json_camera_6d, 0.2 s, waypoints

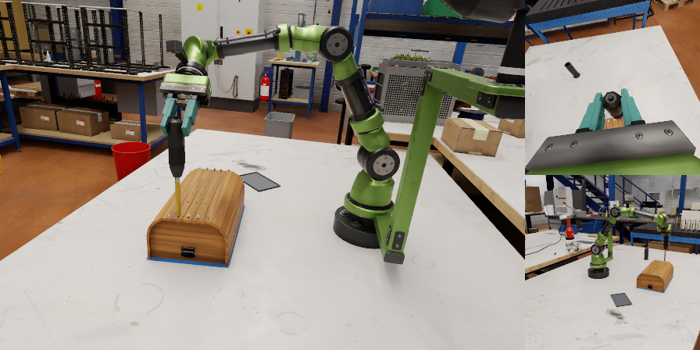R -172 -96 687, -11 86 -50, -99 -9 6, 31. Camera 493, 7 -93 -37
{"arm": {"position": [-0.172, -0.096, 0.687], "rotation": [-0.003, -0.504, -0.864, -0.994, -0.094, 0.058], "gripper": 0.031}}

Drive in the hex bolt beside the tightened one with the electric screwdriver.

{"arm": {"position": [-0.172, -0.092, 0.689], "rotation": [-0.003, -0.503, -0.864, -0.994, -0.093, 0.058], "gripper": 0.000}}
